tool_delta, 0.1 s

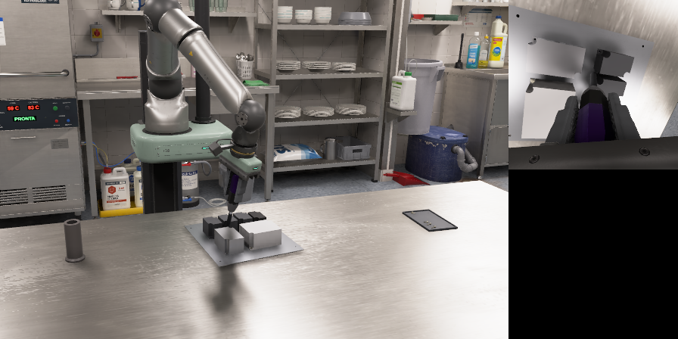R -48 455 1292, -18 97 17, -66 -25 71, 33. Base. Camera 595, 0 29 96, 100 -2 0

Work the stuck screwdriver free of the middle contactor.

R499500511499499500490 B500500500
